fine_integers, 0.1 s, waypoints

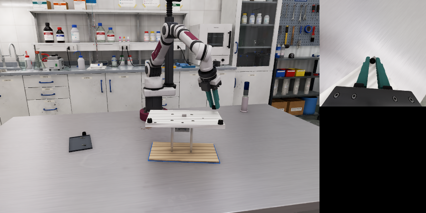R 415 204 187, -26 34 -90, 80 59 0, 18. Camera 1274 -168 449, -95 15 -28, 16 99 -1
41511,20358,18689,-12329,-24403,-2717,1756

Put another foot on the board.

41534,20362,18181,-12496,-24416,-2791,47
